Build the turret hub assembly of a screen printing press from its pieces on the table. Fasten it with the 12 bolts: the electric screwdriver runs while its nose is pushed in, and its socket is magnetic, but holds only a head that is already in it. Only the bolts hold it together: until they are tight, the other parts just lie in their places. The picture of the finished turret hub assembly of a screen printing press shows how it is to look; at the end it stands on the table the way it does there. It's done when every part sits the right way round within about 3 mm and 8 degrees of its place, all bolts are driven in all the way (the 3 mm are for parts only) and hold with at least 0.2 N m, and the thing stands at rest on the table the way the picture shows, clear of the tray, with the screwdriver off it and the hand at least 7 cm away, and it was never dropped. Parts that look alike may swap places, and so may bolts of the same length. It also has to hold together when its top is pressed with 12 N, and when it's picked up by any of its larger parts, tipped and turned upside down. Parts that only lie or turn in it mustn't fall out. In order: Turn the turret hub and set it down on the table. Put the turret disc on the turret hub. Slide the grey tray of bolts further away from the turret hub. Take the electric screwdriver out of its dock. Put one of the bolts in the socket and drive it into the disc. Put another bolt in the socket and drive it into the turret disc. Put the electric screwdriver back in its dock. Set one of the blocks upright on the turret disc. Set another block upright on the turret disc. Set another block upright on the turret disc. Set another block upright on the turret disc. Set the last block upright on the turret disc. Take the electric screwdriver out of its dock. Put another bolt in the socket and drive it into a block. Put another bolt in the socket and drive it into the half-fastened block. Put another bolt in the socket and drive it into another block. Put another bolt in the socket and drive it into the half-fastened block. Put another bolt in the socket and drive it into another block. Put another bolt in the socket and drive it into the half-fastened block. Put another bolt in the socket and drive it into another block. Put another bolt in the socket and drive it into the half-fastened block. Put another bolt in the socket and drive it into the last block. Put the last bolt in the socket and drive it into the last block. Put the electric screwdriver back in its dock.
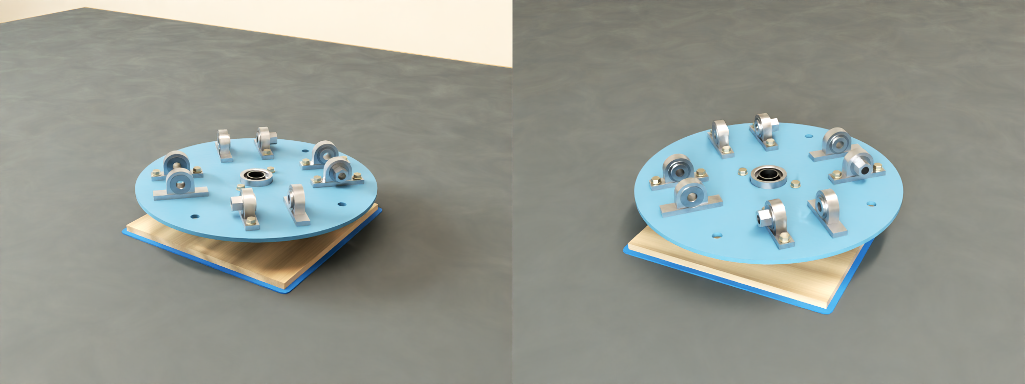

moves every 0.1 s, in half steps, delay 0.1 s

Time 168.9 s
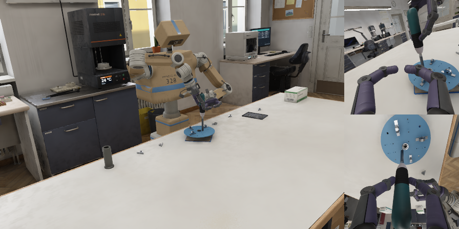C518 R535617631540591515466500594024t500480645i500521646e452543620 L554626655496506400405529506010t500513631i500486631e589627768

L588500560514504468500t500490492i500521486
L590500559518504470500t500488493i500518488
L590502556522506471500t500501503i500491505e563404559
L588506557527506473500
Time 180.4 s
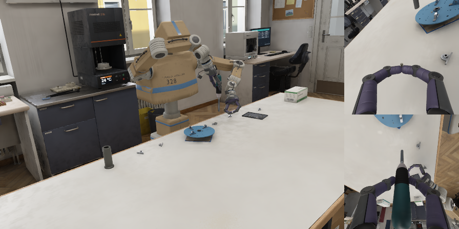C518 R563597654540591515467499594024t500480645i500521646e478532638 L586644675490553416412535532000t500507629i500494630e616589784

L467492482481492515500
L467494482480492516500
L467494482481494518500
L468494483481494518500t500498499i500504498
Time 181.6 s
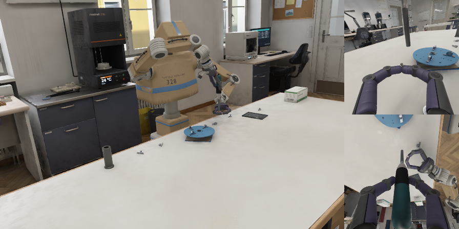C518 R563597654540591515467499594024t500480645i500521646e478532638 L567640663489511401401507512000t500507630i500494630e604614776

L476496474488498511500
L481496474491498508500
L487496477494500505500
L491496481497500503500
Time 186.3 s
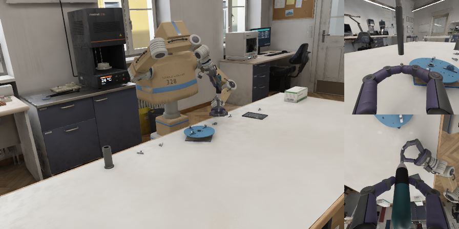C518 R562596654540591515467499594024t500480645i500521646e478532638 L562639654490500401401499510000t500507630i500494630e597622768

L499482499498500477500
L500486500497500470500
L501488501496500463500e512486489
L501490501496500469500
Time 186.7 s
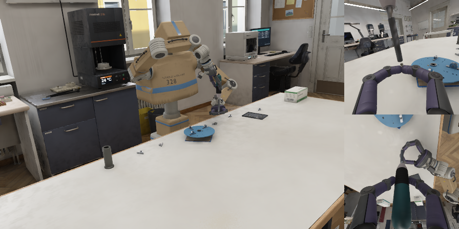C518 R562596654540591515467499594024t500480645i500521646e478532638 L561636653490500401402515510000t500507630i500494630e598620767

L500494500498500486500
hold
hold
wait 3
L496498501500500497500
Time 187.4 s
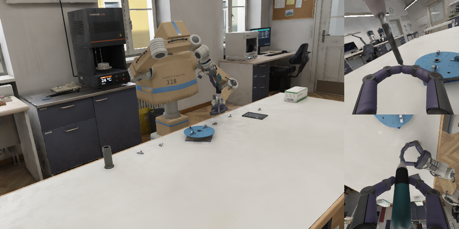C518 R562596654540591515467499594024t500480645i500521646e478532638 L562635653490500400405529509000t500507630i500494630e600619766

L497496500500500492500
L499494501499500484500
L499494501
L499494501
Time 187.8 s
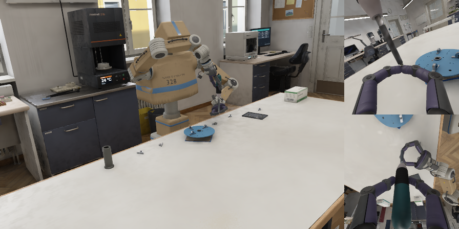C518 R562596654540591515467499594024t500480645i500521646e478532638 L562635654490500400407536509000t500507630i500494630e600618766

L500494500
L501496499
L503498500
Rt500527488 L501498501500500503500
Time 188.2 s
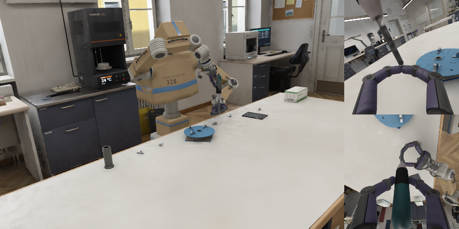C518 R562596654540591515467499594024t500480645i500521646e478532638 L562634653490500400407536509000t500507630i500494630e600618766

L497496500501500516500
L494496500503500530500
L493498501506500538500
Rt500527487 L493498501506500538500
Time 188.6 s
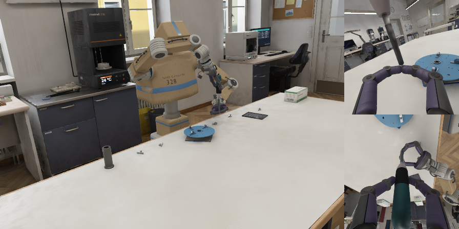C518 R562596654540591515467499594024t500480645i500521646e478532638 L562634653490500400403521510000t500507630i500494630e600619766

L493498501504500537500
L493498501503500535500
L493496501503500530500
L493496501502500520500e499498496
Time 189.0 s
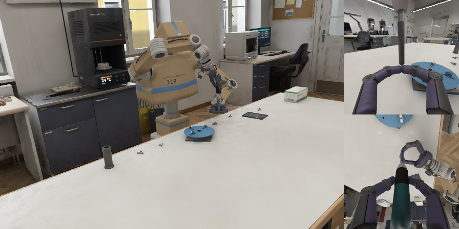C518 R562596654540591515467499594024t500480645i500521646e478532638 L562634653490500401401493510000t500507630i500494630e598620768

L497496500499500496500
L500496500498500477500
L500494500498500480500
L499490501
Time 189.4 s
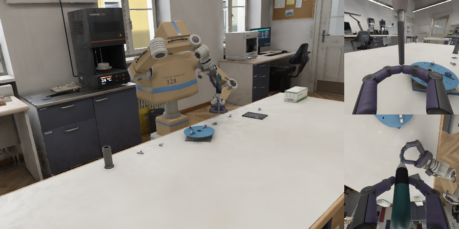C518 R562596654540591515467499594024t500480645i500521646e478532638 L561634653490501401401497510000t500507630i500494630e599620767

L499490501
hold
hold
hold
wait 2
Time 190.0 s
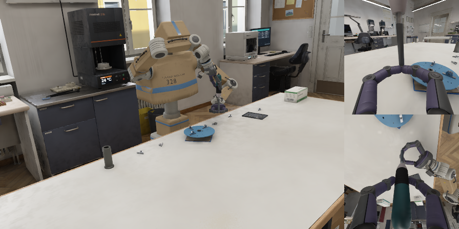C518 R562596654540591515467499594024t500480645i500521646e478532638 L562633653490500401401499510000t500507630i500494630e599620767

hold
Lt500496497i500507496
Lt500493495i500511493
L496498501t500491494i500514491
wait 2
L499496501
Li500515490
hold
R497496503500506500500
R497496503500524500500e501496507
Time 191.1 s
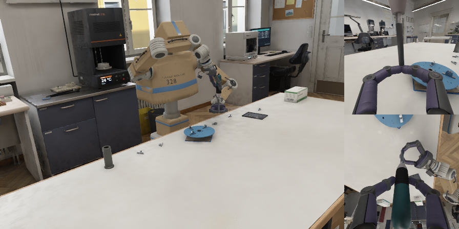C518 R562596654540591515467499594024t500480645i500521646e478532638 L561633653490500401401499510000t500507630i500494631e599620767

R497498503500538500500
R497498503500544500500
R498496504500544500500
R498498504500542500500
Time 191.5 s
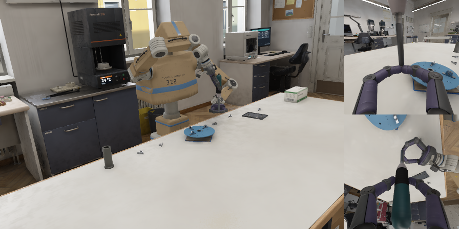C518 R562596654542591505491499600024t500480645i500521646e479531640 L561633653490500401401499510000t500507630i500494631e599620767

R498498504500544500500
R499498501500544500500
R499496501500536500500
R496496501500520500500
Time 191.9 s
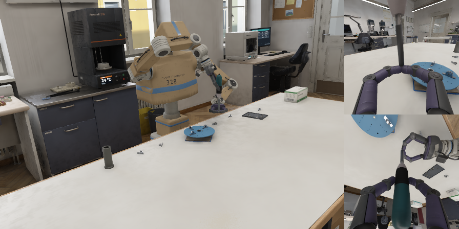C518 R563597654541591491523499597024t500480645i500521646e482530644 L561633653490500401401499510000t500507630i500494631e599620767

R496496501500500500500
R496496498500476500500
R496496498500460500500
R496496498501454499500e480502475
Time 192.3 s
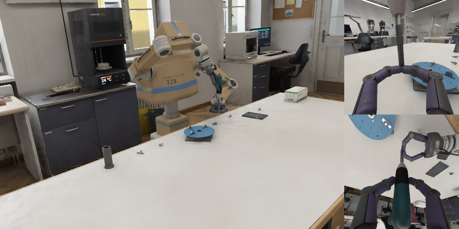C518 R563597653541591490524499597024t500480645i500521646e483530644 L562633653490500401401499510000t500507630i500494631e599620767

R496496498500454497500 L497498500
R494494500499454499500
R496496501500456500500
R499496501500456500500
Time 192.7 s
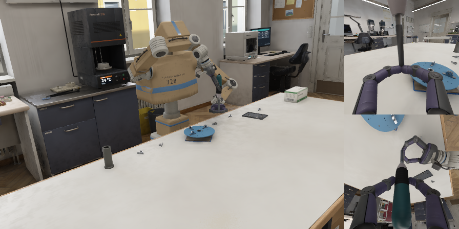C518 R562597654542591505490500600024t500480645i500521646e479531640 L561633653490500401401499510000t500507630i500494631e599620767

R497496500500456500500 L499498501
R497494500501456499500
R497494497501454499500
R497496497500454500500
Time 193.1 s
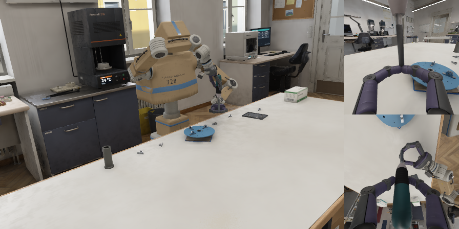C518 R563596654538591518458499591024t500480645i500521646e479532639 L561633653490500401401499510000t500507630i500494631e599620767

R497496500500462500500
R497496500500480500500
hold
hold
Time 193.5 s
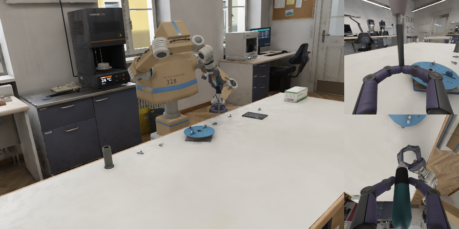C518 R563597654532591528436499577024t500480645i500521646e481532641 L562633653490500401401499510000t500507630i500494631e599620767

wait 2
Lt500494496i500511493
Lt500495497i500508495
Lt500497498i500506496
L499500501i500505497
L499504501t500498499i500504498
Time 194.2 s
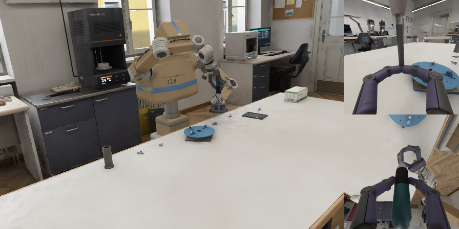C518 R563597654532591528436499577024t500480645i500521646e481532641 L561633653490500401401499510000t500507630i500494631e599620767

L497506503t500499499i500503498
R497494503 L496508501i500502498
R496492501 L497508500t500500499i500501499
R496494501 L497508500
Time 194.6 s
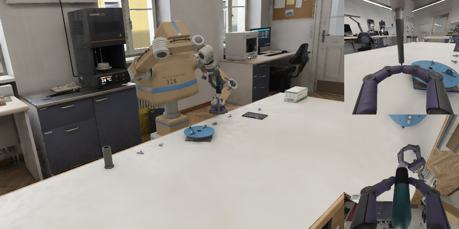C518 R563596654532591528436499577024t500480645i500521646e481532641 L561635653490500401401499510000t500507630i500495630e598620767

L497508500
L497506500
L499506501
L499506501
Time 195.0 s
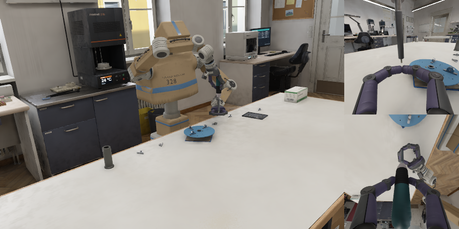C518 R563596654532591528436499577024t500480645i500521646e481532641 L561637653490500401401499510000t500507629i500495630e597621767

hold
hold
hold
hold
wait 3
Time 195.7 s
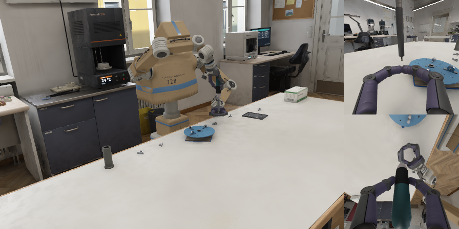C518 R563596654532591528436499577024t500480645i500521646e481532641 L562638653490500401401499510000t500507629i500495630e597622767

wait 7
R489496497499502499500 L497496511t500501500i500498500
R476494489499506499500 L495492530500502500500t500509501i500490501
R460496480500510500500 L479484530500508500500t500518502i500480501
R440502471500514500500 L448472502500516500500t500521501i500478501e509488483
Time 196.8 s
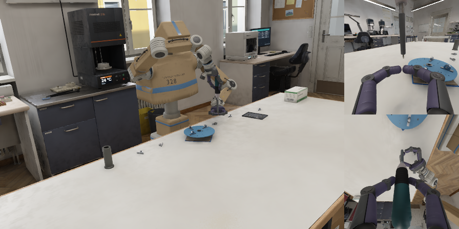C518 R560596652533591526438500579024t500480645i500521646e479532639 L561638657489501401401499511007t500513630i500490630e598621770

R425512463500518500500 L426462476500522500500i500484500
R422514460503520500500 L416456466500524500500
R424514462503518500500e426510462 L421456464499524499500
R425514463500518500500 L428460466500522500500
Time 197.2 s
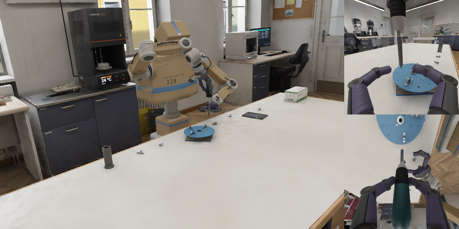C518 R545599644537590522450499586024t500480645i500521646e464533629 L545630652473500404404498527043t500531631i500471631e598619764

R429514465500518500500 L433464469500520500500t500500499e497480440
R439512467501516501500 L443470474500518500500
R449512471500514503500 L454478474501514499500
R458514479500512503500 L470486473500508500500
